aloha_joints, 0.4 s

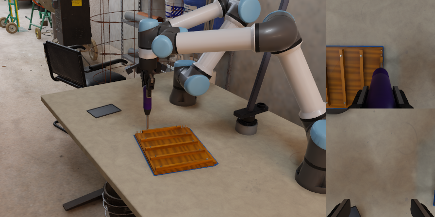R joints -17 -32 142 110 90 -2, 333 -359 911, 0 0 -100, 26 97 0, 84. L joints 48 31 69 100 91 34, 429 -195 976, 0 1 -100, -26 -97 -1, 36. Camera 1157 989 1547, -51 -75 -43, -83 55 4
[0.846, 0.549, 1.200, 1.740, 1.580, 0.586, 0.42, -0.291, -0.561, 2.474, 1.918, 1.570, -0.027, 0.98]

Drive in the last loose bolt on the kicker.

[0.846, 0.547, 1.216, 1.763, 1.575, 0.585, 0.31, -0.290, -0.560, 2.474, 1.919, 1.571, -0.026, 0.98]
